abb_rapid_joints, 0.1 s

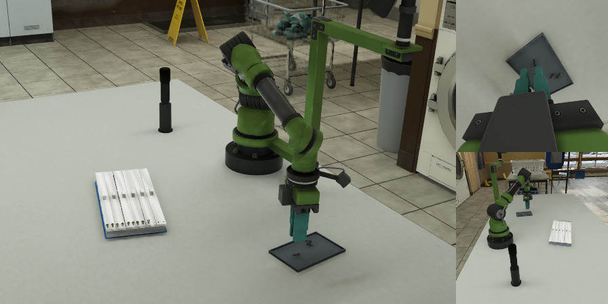R joints -42 51 44 79 -58 76 88, 188 474 823, 0 0 -100, -31 -95 0, 12. Camera 950 1445 1538, -47 -79 -40, -87 50 3
MoveAbsJ [-41.8,51.3,44.2,79.0,-58.4,75.8,87.9], vmax, fine, tool0;
g_MoveTo 12.2;

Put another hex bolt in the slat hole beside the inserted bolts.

MoveAbsJ [-41.9,51.4,44.1,79.2,-58.4,75.4,88.3], vmax, fine, tool0;
